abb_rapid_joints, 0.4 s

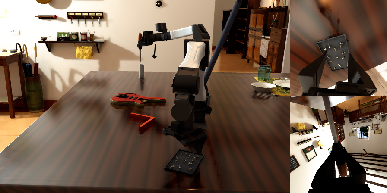R joints -40 -27 132 -7 73 -3, 383 -509 1022, 91 -39 -13, 39 92 -1, 29. L joints -75 34 77 69 90 -37, 130 675 807, -1 -1 -100, -62 78 0, 63. Camera 263 1599 1262, 4 -96 -28, -100 -4 1
T_ROB_R: MoveAbsJ [-39.8,-27.2,131.6,-6.7,73.5,-2.9], vmax, fine, tool0;
T_ROB_R: g_MoveTo 29.4;
T_ROB_L: MoveAbsJ [-75.3,34.1,77.2,69.4,90.3,-36.9], vmax, fine, tool0;
T_ROB_L: g_MoveTo 63.3;

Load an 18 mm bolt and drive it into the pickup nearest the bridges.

T_ROB_R: MoveAbsJ [-35.8,-33.3,134.0,-2.2,62.2,-4.6], vmax, fine, tool0;
T_ROB_R: g_MoveTo 19.4;
T_ROB_L: MoveAbsJ [-75.3,31.9,84.2,65.5,90.6,-48.3], vmax, fine, tool0;
T_ROB_L: g_MoveTo 55.3;
